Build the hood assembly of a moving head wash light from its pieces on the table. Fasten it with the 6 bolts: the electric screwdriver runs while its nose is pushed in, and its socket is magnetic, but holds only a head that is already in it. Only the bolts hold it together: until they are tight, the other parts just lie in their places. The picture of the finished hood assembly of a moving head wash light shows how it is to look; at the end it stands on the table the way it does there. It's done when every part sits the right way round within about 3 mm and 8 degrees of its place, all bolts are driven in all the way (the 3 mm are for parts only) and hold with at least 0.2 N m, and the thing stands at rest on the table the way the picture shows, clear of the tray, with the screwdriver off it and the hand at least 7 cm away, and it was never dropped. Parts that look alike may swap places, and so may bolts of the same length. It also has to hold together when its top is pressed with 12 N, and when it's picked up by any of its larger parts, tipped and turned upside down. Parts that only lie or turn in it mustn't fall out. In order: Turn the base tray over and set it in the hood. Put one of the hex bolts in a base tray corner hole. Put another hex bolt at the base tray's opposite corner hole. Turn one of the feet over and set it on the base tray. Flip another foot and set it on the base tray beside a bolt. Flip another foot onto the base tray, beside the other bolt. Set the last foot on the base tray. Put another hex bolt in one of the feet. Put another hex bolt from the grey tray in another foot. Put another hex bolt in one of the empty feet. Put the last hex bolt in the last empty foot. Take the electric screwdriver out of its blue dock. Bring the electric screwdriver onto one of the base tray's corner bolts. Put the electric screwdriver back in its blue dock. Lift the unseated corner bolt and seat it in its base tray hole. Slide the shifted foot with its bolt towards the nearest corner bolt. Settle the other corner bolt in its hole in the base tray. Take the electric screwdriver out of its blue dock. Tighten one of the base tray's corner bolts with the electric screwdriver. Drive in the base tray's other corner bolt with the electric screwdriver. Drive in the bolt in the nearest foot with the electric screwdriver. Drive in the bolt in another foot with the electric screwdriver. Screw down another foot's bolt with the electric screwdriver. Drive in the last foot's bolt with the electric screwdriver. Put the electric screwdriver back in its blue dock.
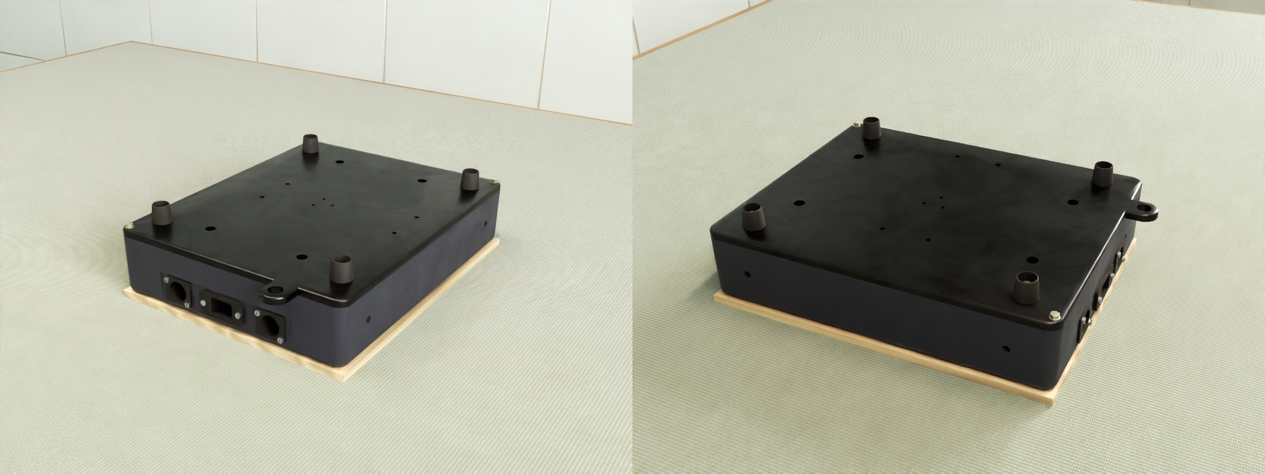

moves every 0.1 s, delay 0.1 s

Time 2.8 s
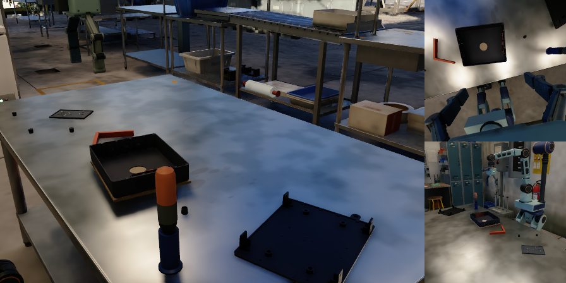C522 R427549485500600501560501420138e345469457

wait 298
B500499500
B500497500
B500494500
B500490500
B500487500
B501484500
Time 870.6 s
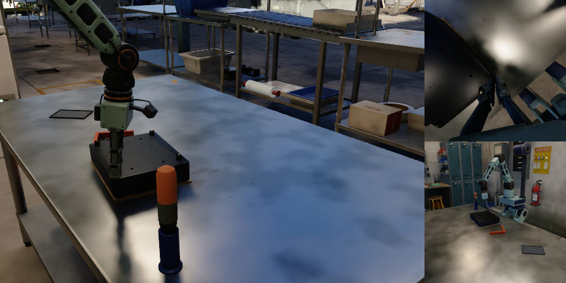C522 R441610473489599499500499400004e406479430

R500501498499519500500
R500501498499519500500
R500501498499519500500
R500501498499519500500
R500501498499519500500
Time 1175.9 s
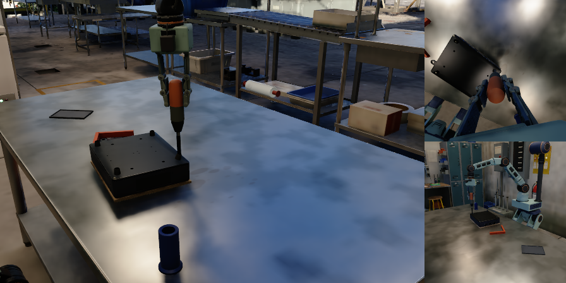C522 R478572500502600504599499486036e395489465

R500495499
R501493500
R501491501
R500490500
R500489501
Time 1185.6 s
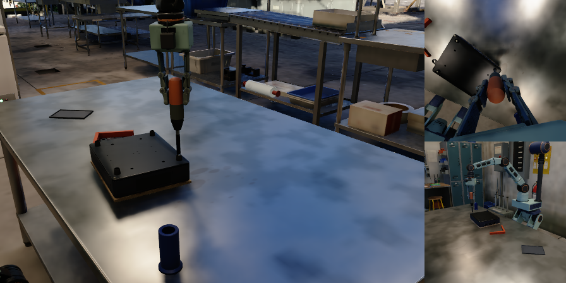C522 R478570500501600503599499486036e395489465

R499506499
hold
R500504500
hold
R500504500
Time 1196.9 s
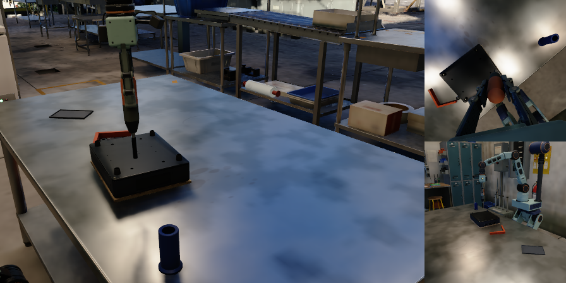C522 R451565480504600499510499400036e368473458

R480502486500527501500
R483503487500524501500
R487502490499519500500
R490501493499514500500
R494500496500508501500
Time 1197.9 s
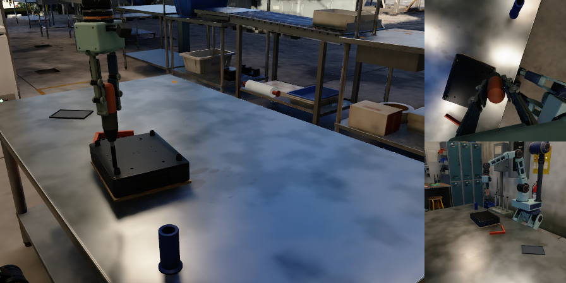C522 R441567472503600497461499408036e359470454

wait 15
R499499500
R499501501
R499502501
R499504501
R498506501
R498507502
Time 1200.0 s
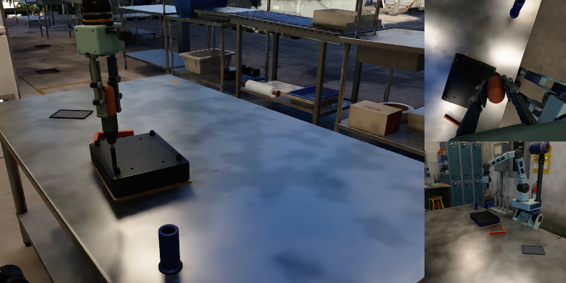C522 R441568472503600497461499408036e359470454

R498507502
R498506502
R499505501
R500502500
R500501500
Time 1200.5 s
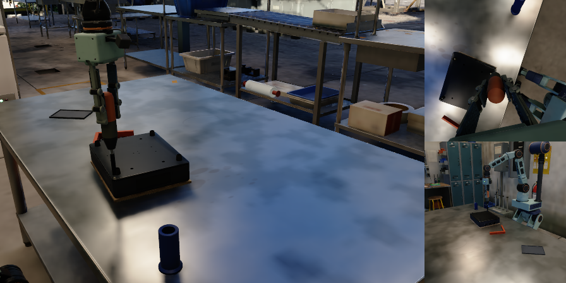C522 R440573473503600497461499408036e360470455

hold
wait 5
R499500500
R499502499
R500504499
R500505500500500501500
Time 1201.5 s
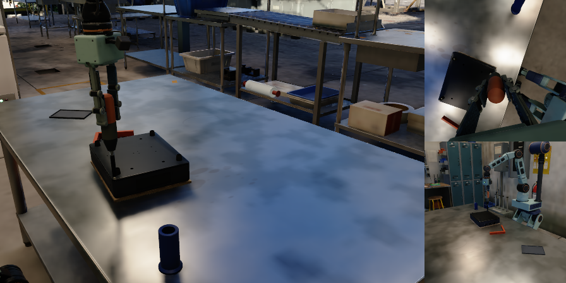C522 R439574473503600497461499408036e360470455

R499505500
R499506500
R499504500
hold
hold
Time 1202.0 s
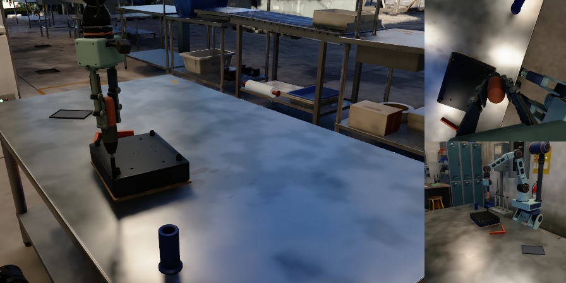C522 R440575473503600497461498408036e361470455

R499503501
R499504501
hold
R499504501
R499504501
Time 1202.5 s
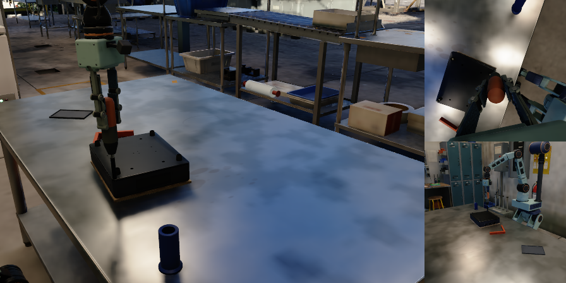C522 R440576473503600496462498408036e361471456

R499505501
hold
hold
hold
hold
R499505501
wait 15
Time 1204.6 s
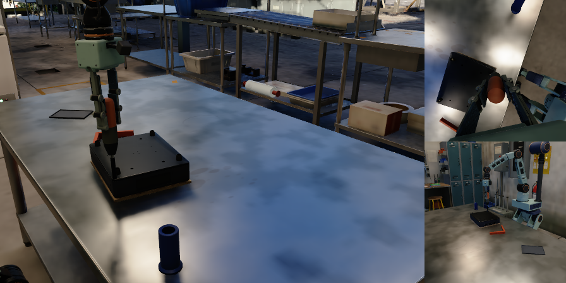C522 R440576473503600496461498408036e361471456

hold
hold
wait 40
R499504501
R499503501501499500500
R499500501501497500500
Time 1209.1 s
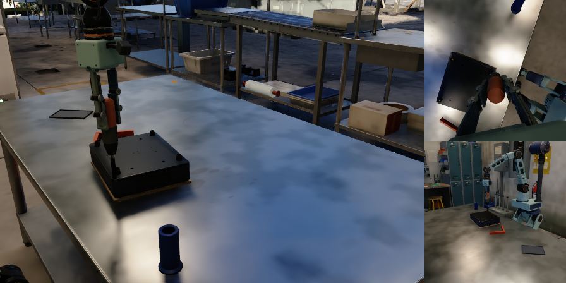C522 R440576473503600496461498408036e361471456

R500498501501497501500
R500495501501497501500
R499492501
R498486500501499500500
R499482499501499500500
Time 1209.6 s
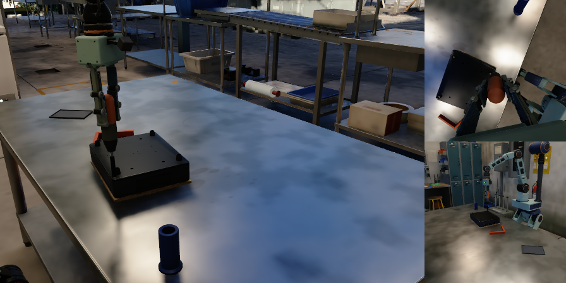C522 R439573473503600497466498406036e360470455

R503481496
R507480490
R512481481500501500500
R518484472
R524487463
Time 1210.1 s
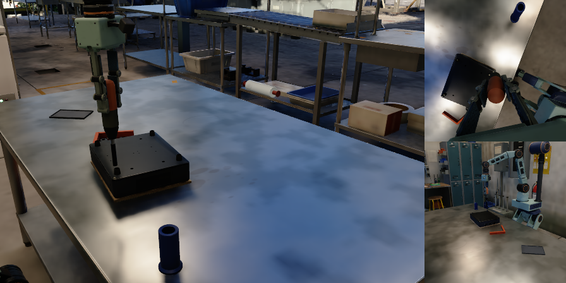C522 R443563467503600498466499406036e359470453

R526490458500501500500
R526491456
R526492457499501499500
R527492457499501499500
R528494457
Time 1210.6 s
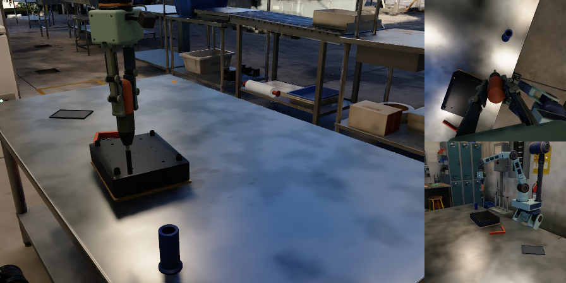C522 R456559447502600498464499407036e369473452

R529497456499501500500
R529499456499502499500
R528501457
R524503459500501499500
R521507465
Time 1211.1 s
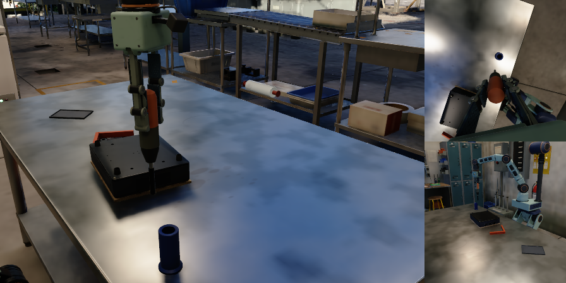C522 R473558421502600498462499407036e387481447

R517509473
R512509482
R506507491499501500500
R502506496
hold
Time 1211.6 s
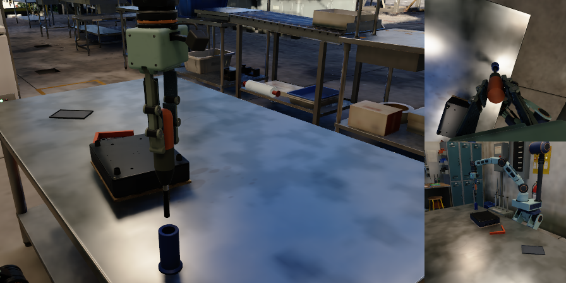C522 R480563410502600498461499408036e397488442

R499499500
hold
hold
hold
hold
hold
R500499500
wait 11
R500502499
R500506497500500499500
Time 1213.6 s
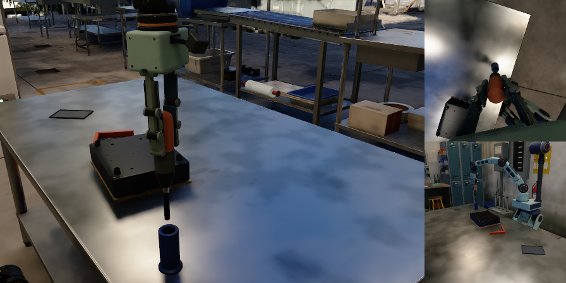C522 R480564410502600498461499408036e397488442

R500511497
R500515498
R500521499
R501524499
R500524500
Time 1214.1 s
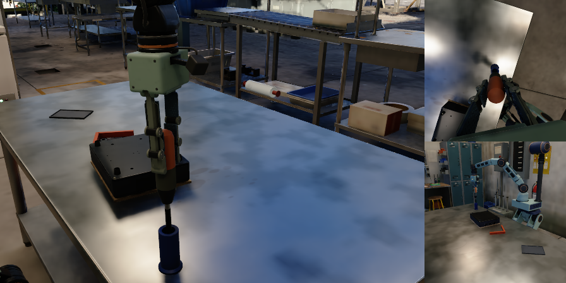C522 R480573409503600498461499408036e398489442

R500522501
R499517501
R499513500
R500511500
R500510500
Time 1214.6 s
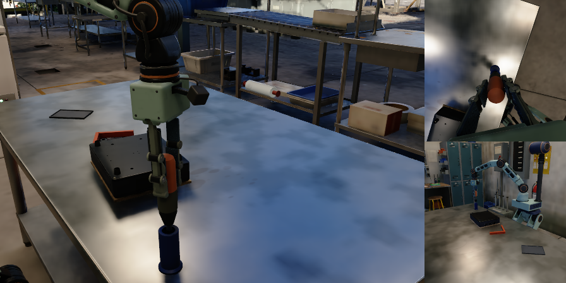C522 R480583409503600498461499408036e400491442

R499507500
R499503499
hold
R500499500
hold
hold
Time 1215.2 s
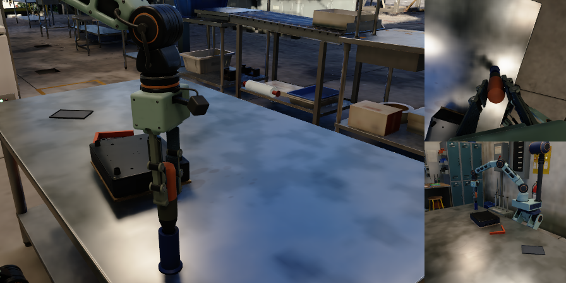C522 R480587409503600498461499408036e401492442

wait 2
R500500500
R500501500
R499503500
R499503500
R500503500
R500502500
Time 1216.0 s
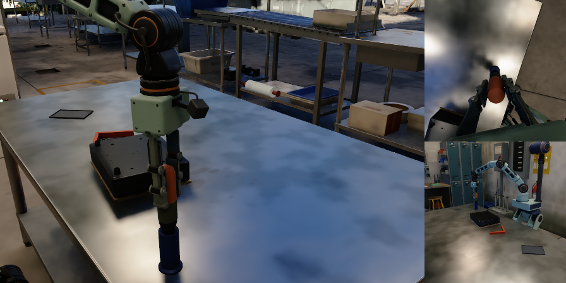C522 R480589409503600498461499408036e401492442

R500503500
R500499500500500500500
hold
hold
hold
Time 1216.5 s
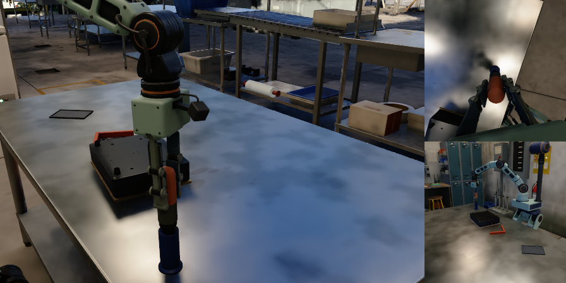C522 R480589409503600498461499408036e402492441

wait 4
R500500500499500500526
hold
hold
hold
R500500500
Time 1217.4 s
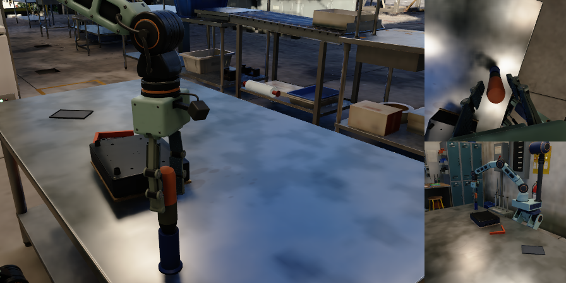C522 R480589409503600497461498408062e402492442

hold
hold
R500498499
R500495499
R500491500
R500487501
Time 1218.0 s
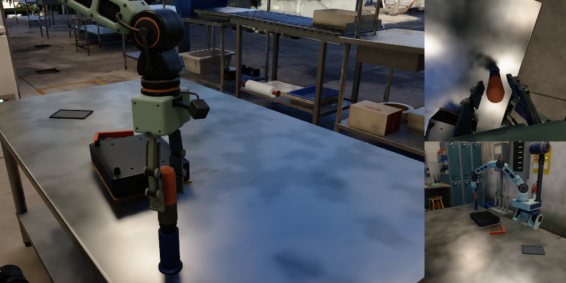C522 R480588409502600497461498408062e402492442

R500482501
R500477501
R500471500
R500467500
R500468499
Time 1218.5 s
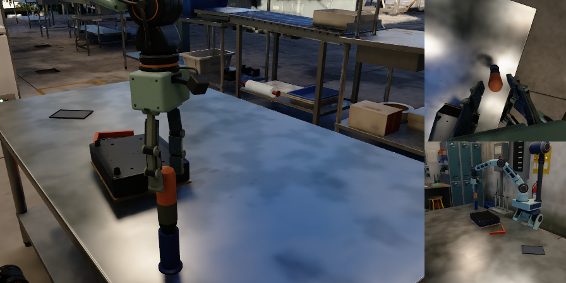C522 R480577409503600497461498408062e399490442

R500473500
R500482500
R501488500
hold
R500499500
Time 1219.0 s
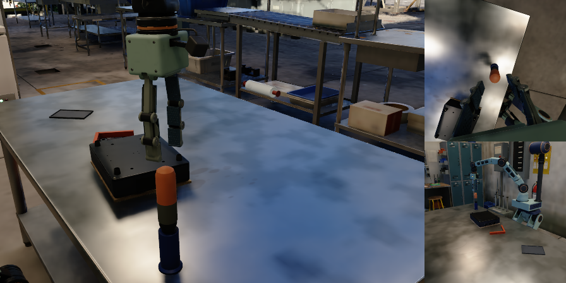C522 R480564409503600497461498408062e397488441

hold
hold
hold
hold
hold
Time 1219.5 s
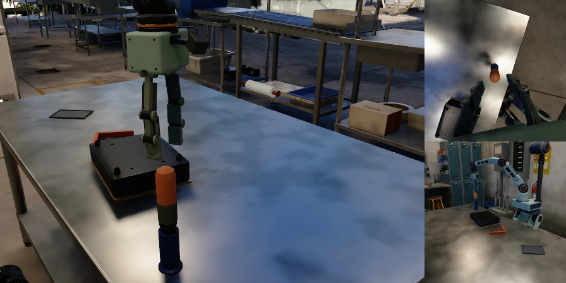C522 R480564409503600497461498408062e397488441

hold
hold
hold
hold
hold
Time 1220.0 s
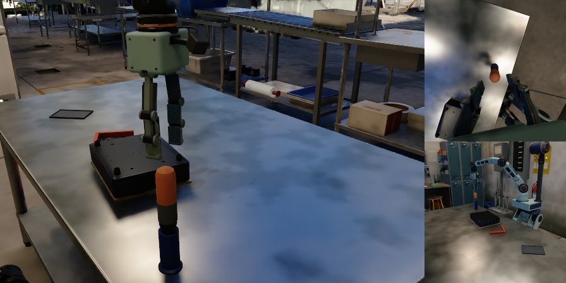C522 R480564409503600497461498408062e397488441

done
